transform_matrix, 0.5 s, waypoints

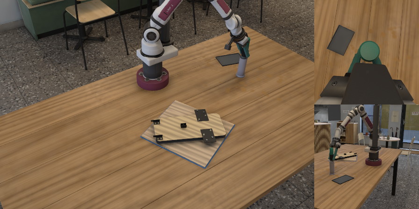R 222 422 138, -1 51 -86, 100 4 1, 30. Camera 1183 -754 1045, -63 42 -65, 55 83 0
matrix: -0.038 0.999 -0.013 0.222 0.862 0.039 0.505 0.422 0.505 0.009 -0.863 0.138; gripper: 0.030

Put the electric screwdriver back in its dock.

matrix: -0.033 0.999 -0.019 0.220 0.863 0.038 0.503 0.423 0.504 0.000 -0.864 0.138; gripper: 0.055
